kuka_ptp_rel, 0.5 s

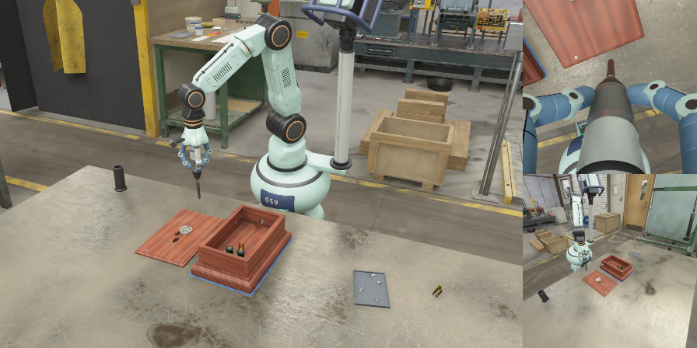R joints 34 1 118 8 54 104, 302 -199 195, -2 2 -100, -79 -61 0, 30, tips 0 -23 144, 22 12 144, -17 10 143. Torso joints 180. Base. Camera 1561 565 907, -82 -34 -45, -39 92 2

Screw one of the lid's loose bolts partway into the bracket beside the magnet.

PTP_REL {A1 -9.91, A2 -1.98, A3 6.40, A4 -1.48, A5 -5.87, A6 4.04}
GRIP(14.6)
